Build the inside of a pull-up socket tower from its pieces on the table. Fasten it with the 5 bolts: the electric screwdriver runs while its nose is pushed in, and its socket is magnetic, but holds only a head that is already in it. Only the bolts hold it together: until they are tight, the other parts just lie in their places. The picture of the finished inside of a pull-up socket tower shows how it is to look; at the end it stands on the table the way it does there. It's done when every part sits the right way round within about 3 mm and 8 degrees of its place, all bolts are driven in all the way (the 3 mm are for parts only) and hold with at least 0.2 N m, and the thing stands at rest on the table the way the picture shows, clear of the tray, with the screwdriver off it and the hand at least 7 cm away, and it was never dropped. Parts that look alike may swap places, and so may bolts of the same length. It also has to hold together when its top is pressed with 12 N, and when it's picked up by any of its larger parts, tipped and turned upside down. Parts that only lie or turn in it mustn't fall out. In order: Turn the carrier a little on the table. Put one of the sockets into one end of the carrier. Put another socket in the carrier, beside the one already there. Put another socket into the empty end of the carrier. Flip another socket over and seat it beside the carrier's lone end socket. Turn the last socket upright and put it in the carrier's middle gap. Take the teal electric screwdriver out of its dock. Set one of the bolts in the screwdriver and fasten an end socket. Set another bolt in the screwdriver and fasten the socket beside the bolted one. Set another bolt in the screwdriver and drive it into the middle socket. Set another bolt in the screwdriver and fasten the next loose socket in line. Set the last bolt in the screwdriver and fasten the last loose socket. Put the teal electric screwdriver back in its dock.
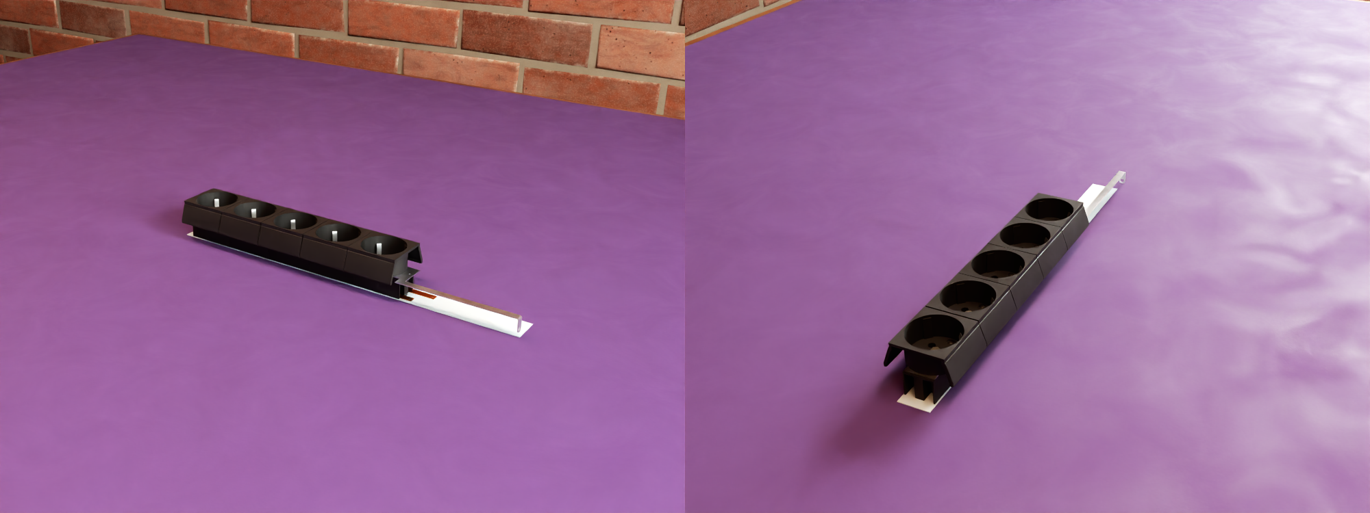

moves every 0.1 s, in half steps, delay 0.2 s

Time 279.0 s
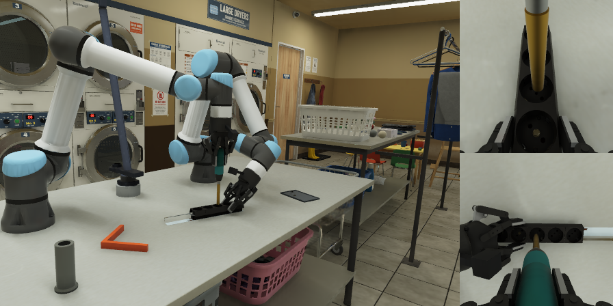C510 R494560546500600501416501445032 L502604552441570461446501584045

hold
hold
hold
hold
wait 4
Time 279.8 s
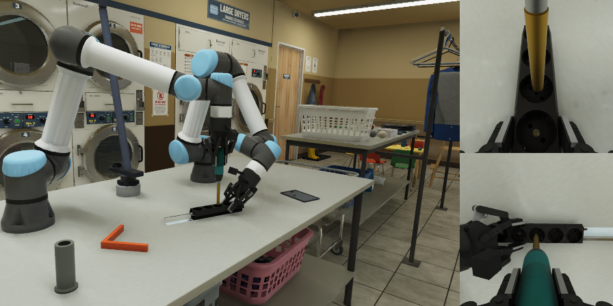C510 R494560546500600501416501445032 L502604552441570461446501584045

hold
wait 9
R501502498
R499506498
R499508498499500502500
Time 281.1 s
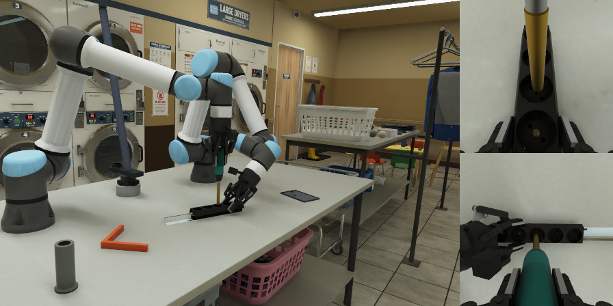C510 R494560546500600501416501445032 L502604552441570461446501584045

R499508498
R500510500
R500510500
R500510500
